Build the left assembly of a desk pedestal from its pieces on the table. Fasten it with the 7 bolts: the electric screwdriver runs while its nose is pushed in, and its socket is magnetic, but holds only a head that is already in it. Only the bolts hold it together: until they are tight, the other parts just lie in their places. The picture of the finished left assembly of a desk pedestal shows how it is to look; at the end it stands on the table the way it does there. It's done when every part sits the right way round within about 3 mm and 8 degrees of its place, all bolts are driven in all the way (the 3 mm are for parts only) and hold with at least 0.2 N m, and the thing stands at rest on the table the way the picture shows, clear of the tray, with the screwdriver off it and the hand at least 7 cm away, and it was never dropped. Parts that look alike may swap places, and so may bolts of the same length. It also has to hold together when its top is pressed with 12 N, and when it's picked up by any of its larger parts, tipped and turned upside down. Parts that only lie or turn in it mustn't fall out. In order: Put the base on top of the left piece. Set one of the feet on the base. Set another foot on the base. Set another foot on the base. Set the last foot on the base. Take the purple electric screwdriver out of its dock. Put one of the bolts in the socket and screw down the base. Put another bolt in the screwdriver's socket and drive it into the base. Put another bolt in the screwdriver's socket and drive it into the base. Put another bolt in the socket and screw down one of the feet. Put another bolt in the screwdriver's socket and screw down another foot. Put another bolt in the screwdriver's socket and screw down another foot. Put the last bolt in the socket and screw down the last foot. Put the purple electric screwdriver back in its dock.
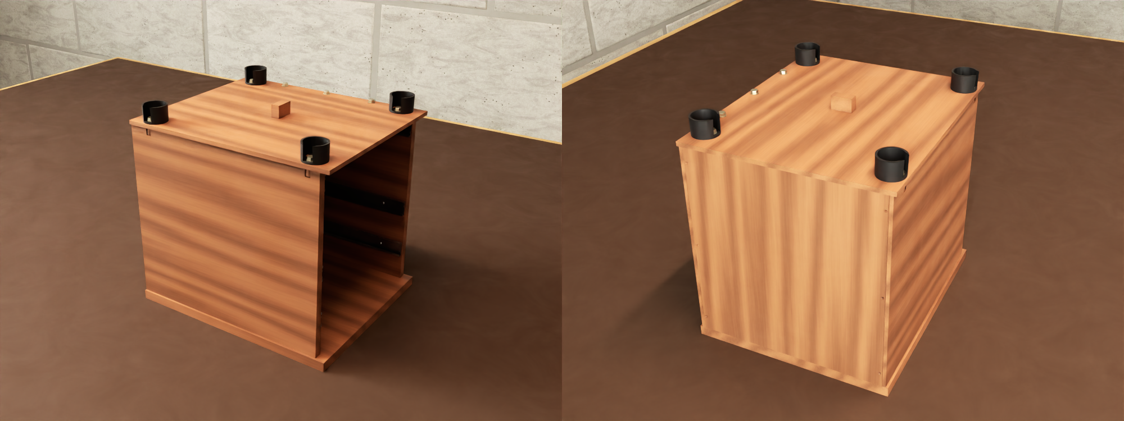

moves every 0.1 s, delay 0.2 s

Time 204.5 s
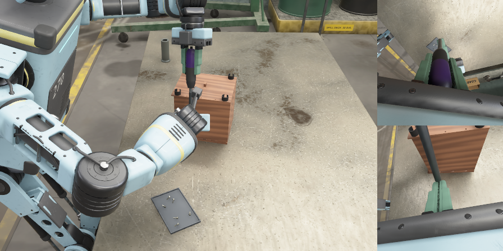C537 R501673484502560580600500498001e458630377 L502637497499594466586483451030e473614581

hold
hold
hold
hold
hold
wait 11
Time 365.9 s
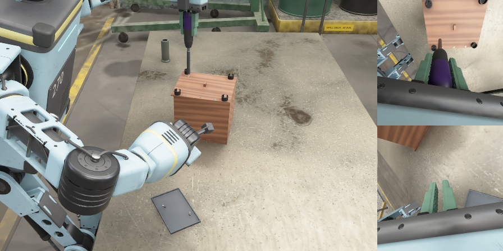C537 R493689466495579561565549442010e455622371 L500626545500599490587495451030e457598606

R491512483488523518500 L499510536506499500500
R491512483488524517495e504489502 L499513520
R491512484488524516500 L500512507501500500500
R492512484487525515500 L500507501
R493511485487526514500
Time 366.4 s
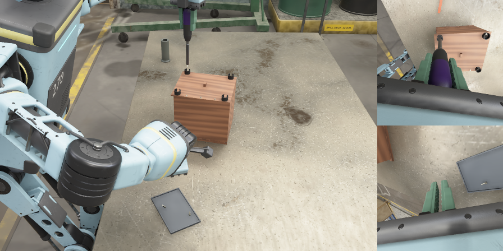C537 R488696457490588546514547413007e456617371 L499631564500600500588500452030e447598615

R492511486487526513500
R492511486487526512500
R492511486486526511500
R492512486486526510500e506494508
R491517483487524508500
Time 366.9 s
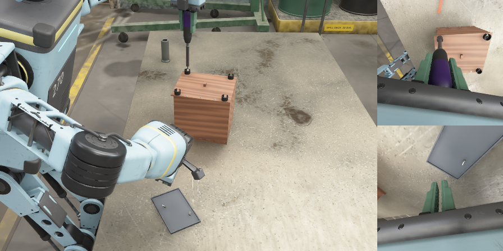C537 R484702448486595529460521411007e458614373 L499632564500600500588500452030e446599616

R491521481490520506500
R492521487494512504500
R497515495
R499508500
hold
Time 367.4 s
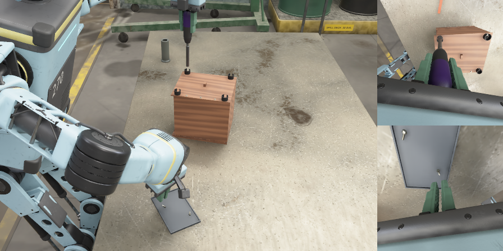C537 R480712441482597517430500428007e459614375 L499632564500600500588500452030e446599616

hold
hold
hold
R500500500
hold
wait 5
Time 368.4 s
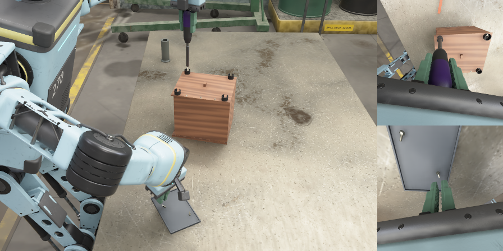C537 R480713441482597517431500428007e460615376 L499632564500600500588500452030e446599616

hold
hold
hold
hold
hold
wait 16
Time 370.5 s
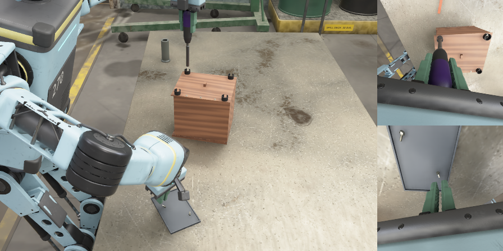C537 R480713441482597517431500428007e460615376 L499632564500600500588500452030e446599616

hold
L499500501
L499502502
L500505502
L501507501
L500507500
L500505500
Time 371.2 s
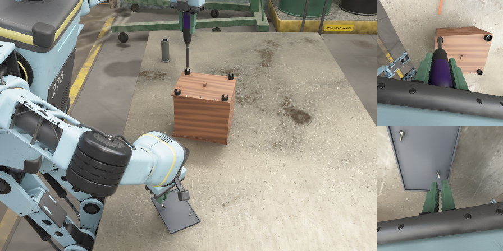C537 R480713441482597517431500428007e460615376 L499634565500600500588500452030e446600616

L500503500
hold
L501500500
L500500501
hold
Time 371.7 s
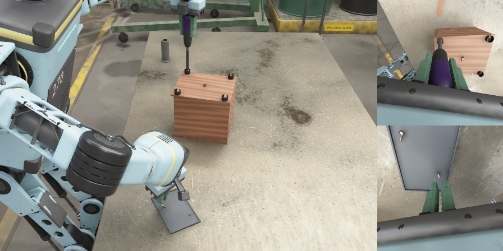C537 R480713441482597517431500428007e460615376 L499636565500600500588500452030e446601616

L498500500
L498500499
L500500498
L501500498
L502501499
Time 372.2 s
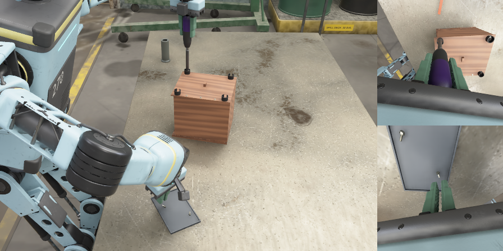C537 R480713441482597517431500428007e460615376 L499636565501600500588499452030e445601617

hold
L501500501
L500500501
L499500501
hold
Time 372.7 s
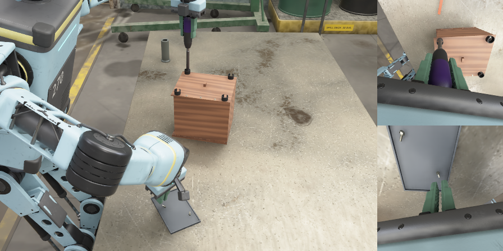C537 R480713441482597517431500428007e460615376 L499637565500600500588500452030e446601616

L500499499
L500500499
hold
hold
hold
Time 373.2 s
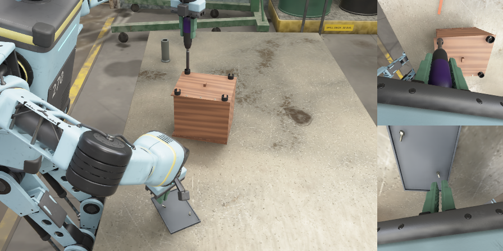C537 R480713441482597517431500428007e460615376 L499637565500600500588500452030e446602616

hold
Le508532494
hold
hold
hold
hold
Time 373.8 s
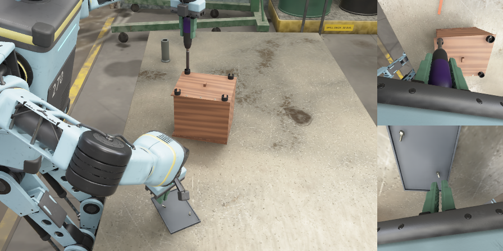C537 R480713441482597517431500428007e460616376 L499637565500600500588500452030e448609615

hold
hold
hold
hold
hold
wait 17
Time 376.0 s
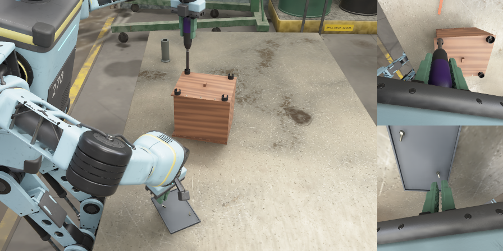C537 R480713441482597517431500428007e460615376 L499637565500600500588500452030e448610615

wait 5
L500502500
L500505500
L500507500
hold
hold
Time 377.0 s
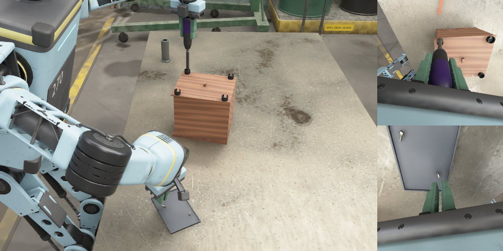C537 R480713441483597517431500428007e460615376 L499638565500600500588500452030e447610615

L500505500
hold
hold
L500505500
hold
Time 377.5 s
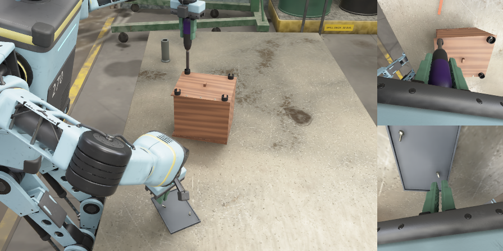C537 R480713441482597517431500428007e460616376 L499638565501600500588500452030e447610615

L500506500
hold
hold
hold
hold
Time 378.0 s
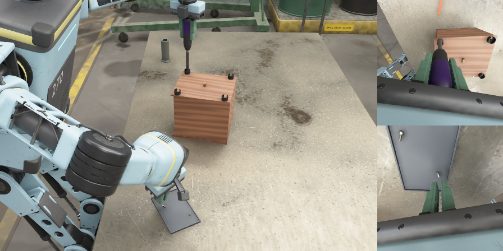C537 R480713441482597517431500428007e460616376 L499639565501600500588500452030e447610615

hold
Le503515497
hold
L501506500
hold
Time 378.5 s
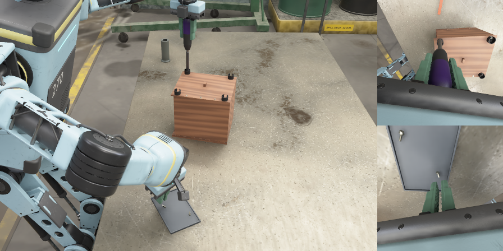C537 R479713441482597517431500428007e460616376 L499639565501600500588500452030e448612615

hold
hold
hold
L500506500
hold
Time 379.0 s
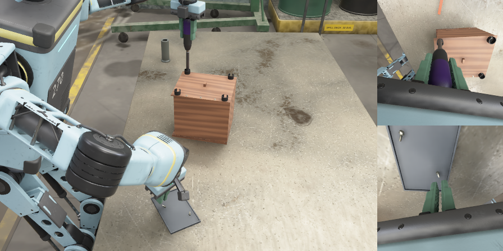C537 R480713441483597517431500428007e460616375 L499639565500600500588500452030e448614614

hold
hold
hold
L500506499
hold
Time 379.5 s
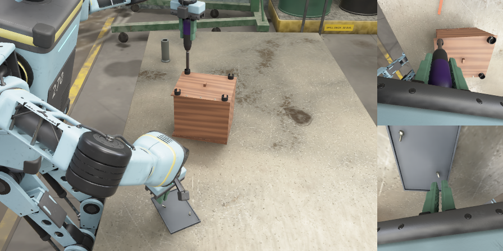C537 R480713441483597517431500428007e460616375 L499639565501600500588500452030e448614614

hold
hold
hold
hold
hold
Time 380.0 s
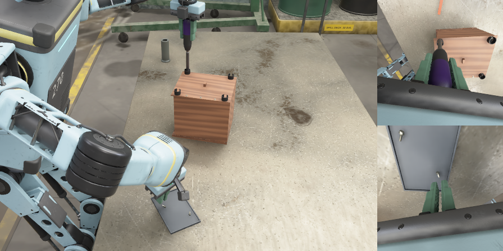C537 R480713441483597517431500428007e460616375 L499639565501600500588500452030e448614614

R501501500 L501506500
R500503500
R500505501
R500505501500499500500
R501505500
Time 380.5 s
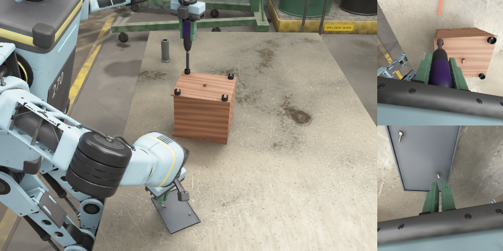C537 R479714441483597517431500428007e460616376 L499640565500600500588500452030e448614614

R501505500
R500505500
R500505500
R501505500 L500506500
hold
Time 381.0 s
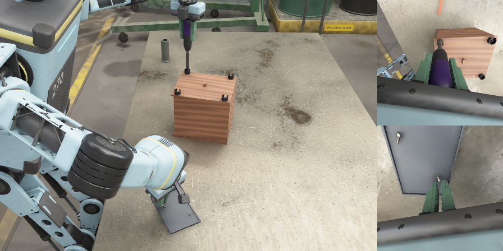C537 R479717441482597517431500427007e460618376 L499640565500600500588500453030e448614614

R500502501
hold
R500502500
hold
R500501500
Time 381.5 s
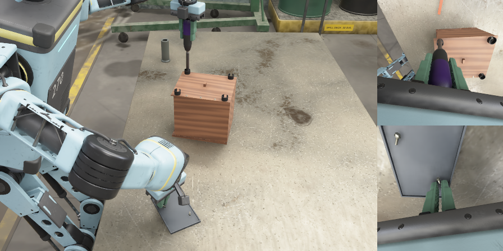C537 R480718441482597517431500427007e460619377 L499640565501600500588500452030e448614614

R500501500
R500502500
R501502500
R500500500
hold
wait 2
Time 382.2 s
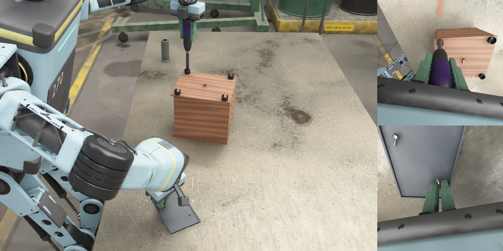C537 R479718441482597517431500427007e460619377 L499640565501600500588499452030e448614614

hold
hold
R501500501500500500497
hold
hold
R500501500500500500497
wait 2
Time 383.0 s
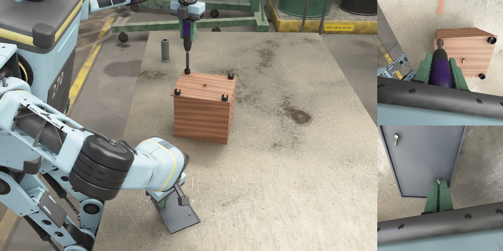C537 R480718441483597517431500427002e460619377 L499640565501600500588500452030e448614614

hold
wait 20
R501499500 L500501499
R501495500 L500484499e501484500
R501490500 L500469499e502470500
R500485500 L500470500e501474500
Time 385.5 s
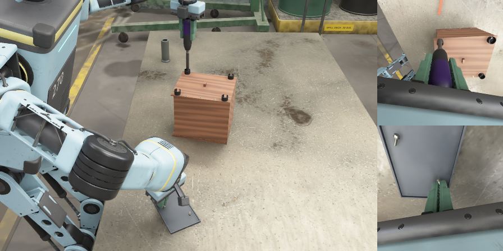C537 R480718441482597517431500427002e460619377 L499638565500600500588500452030e448614614

R499485500 L499485500
R500490500 L500494500
hold
R500501500500500501500
hold
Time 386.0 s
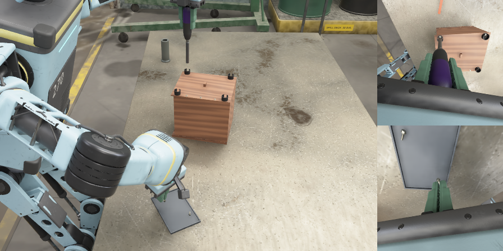C537 R480712441483597517431500427002e459615375 L499629565500600500588500452030e449604614

hold
hold
hold
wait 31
R501497502 L500498497e500494499
R503492504500499500500 L500496491500501500500e502489497
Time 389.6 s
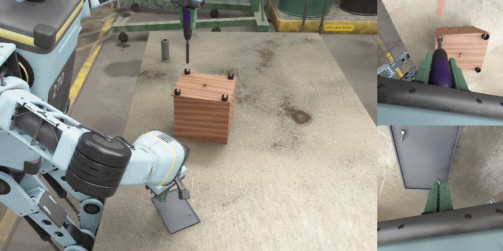C537 R480712441482597517431500427002e460616375 L499629564500600500588500452030e449604614

R506487509502495498500 L501495482499506499500e505486494
R508486513505489496500 L501498471496516500500e508486491
R509485515508482494500 L502498460493524499500e511485488
R508487514511477493500 L502499453492528498500
R507489513512474491500 L502500450492529498500
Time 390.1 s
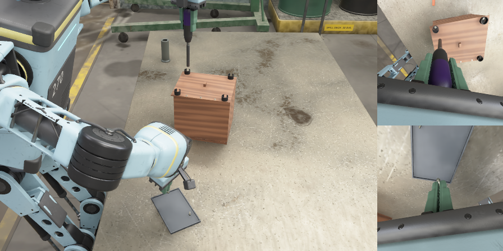C537 R483706445484597520441507420002e460613376 L500627554500600496578497438030e451599612

R509488513512473489500 L502499449492530497500e520501478
R508489513512474489500 L502502450492530495500
R508489513512474488500 L503503451491530494500
R509487514512474487500 L503504451491530494500
R509487514511474486500 L502505451491529493500
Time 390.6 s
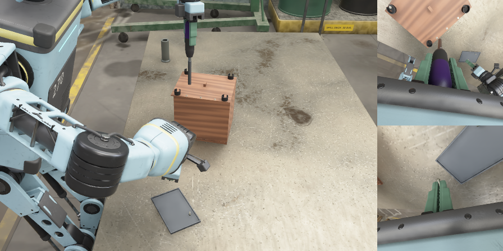C537 R487700453488593534489533406002e459614374 L501628527500598481532481407030e461598601

R509487515510475485500 L501507453492526493500
R509487516510475485500 L501507458493522493500e512506477
R508486516510475484500 L501507467495516494500
R508487515510476483500 L500507478497508497500
R508488514510476483500 L500506488
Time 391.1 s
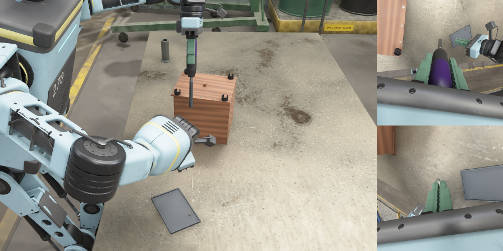C537 R492692461493587548544546423002e458617373 L503632501499594467482467407030e470603587

R509487514509477482500e500504500
R508487514509477480500
R507488514509477480500
R507488513508478480500 L500499500
R507488513508479479500
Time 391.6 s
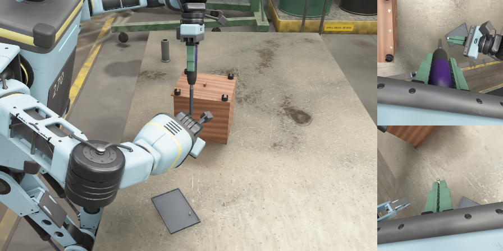C537 R496685469498579561586533460002e457620373 L503634497499594465478466409030e472605583

R508485516508481480500
R510480522506485483500
R509480523504490488500
R504485518
R501491510
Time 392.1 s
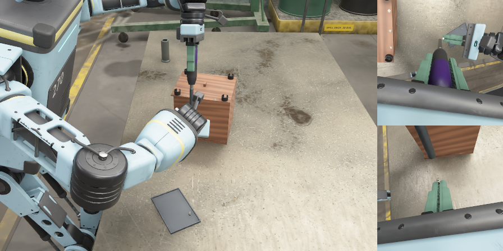C537 R501676479501571571600503495002e458624375 L503634497499594465478466409030e472605583

R500496504
R500499501500500500500
hold
hold
hold
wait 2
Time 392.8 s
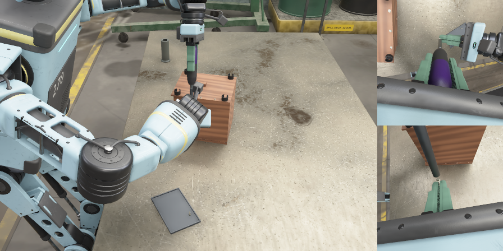C537 R502673483501570572600500498002e461623379 L503634497499594465478466409030e472605583

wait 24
L500500500
L500502500
L499503499
L499504498
L500504498
L500503499
L500502499
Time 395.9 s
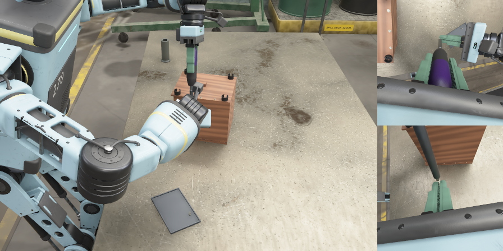C537 R502673483501570572600500498002e461623379 L503636496500594465478466409030e472606583

L500501500
L500501500
L500501501
L500501500
L499500500
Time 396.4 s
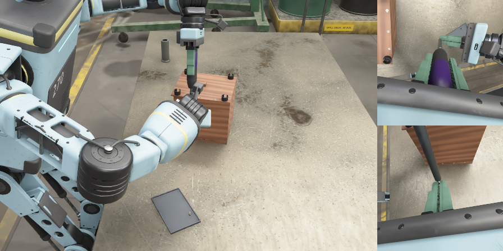C537 R502673483501570571600500498002e461623379 L503637496499594465478466409030e472606583

R499499500 L499500499
L500500498
R500499500 L501500499500496501500
L501500499500491503500
L501500500500487505500
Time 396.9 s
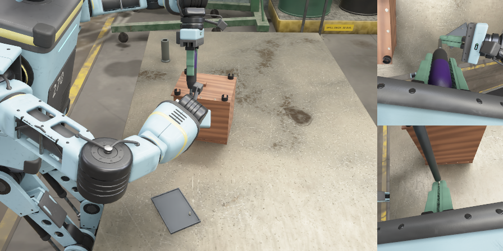C537 R502673482502570571600500497002e461623378 L502637496499594465478466409030e472606582

L500500500500484506500
L500500500500477508500
L499500500500471510500
L500500500500468511500
L500500500500466512500
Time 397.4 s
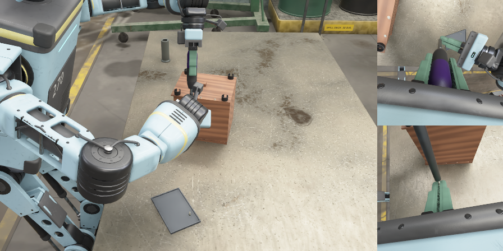C537 R502673482501570571600500498002e461623378 L503637496499594466508466406030e472606582

L500500499500465513500
L500500499500466512500
L500499499500469511500
L500499500500474509500
L500499500499484505500
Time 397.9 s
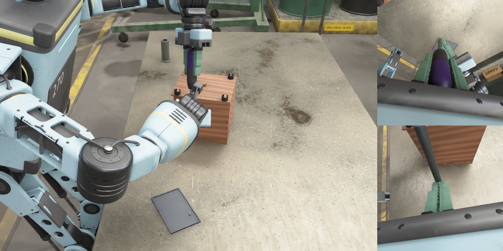C537 R502673483502570571600500498002e461623378 L503637496499594466569476432030e472605582

L500499500499494502500
L500499500
hold
Le502528493
hold
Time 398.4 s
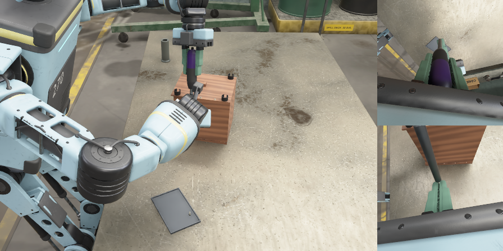C537 R502673483502570572600500497001e461623378 L503637496499594466586484452030e472604583

hold
hold
hold
hold
hold
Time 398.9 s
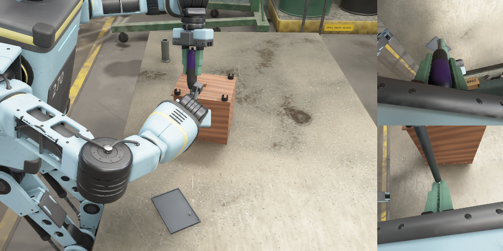C537 R502673483501570572600500498002e460623378 L503637496499594466586483452030e473611581

L500499500499500499500
hold
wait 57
R500501500500500500514
R500501500500500500511
hold
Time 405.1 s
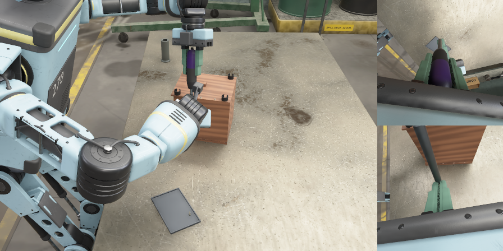C537 R502673483502570572600500497002e460623378 L503637496499594466586483452030e472612581

hold
R500501499 L500498501
R500505495 L500492503
R500511489499499499500 L498484509502500500500
R500518479497495495500 L492478523507499500500
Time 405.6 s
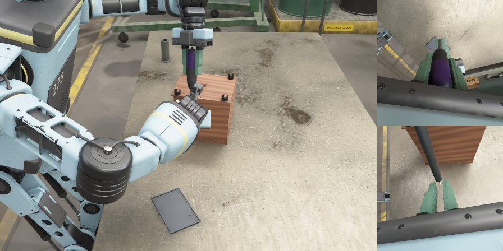C537 R502674482501570572600500498013e460623378 L503637497500594465586482452030e472612581

R501523472494489490497e492503489 L487476538512499500500
R501521473490484485507 L483480547515499500500e489471523
R501516478488479482500 L481487551517499500500e483464528
R502513480487477482500 L482498549516498499500e480467528
R502515478486476483497 L485508542513499499500
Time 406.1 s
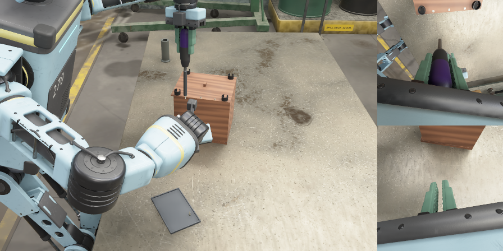C537 R502684470502577564597483518010e457625374 L497627514500599483587491451030e470602588

R501516477486476484500 L491515524508499500500e491498513
R503514476487475485497 L497514508
R502515475487474487497 L500508501501500501500
R501516476487474488500
R501514477486473489500e503493503
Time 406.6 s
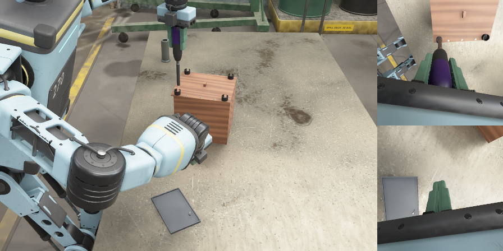C537 R503692458503590544569467564000e458622374 L491632528501600500588499452030e463594598

R501514476486472490500
R502513477486472492500
R501515478486472493500
R501513480486471494500
R501515480487472496500
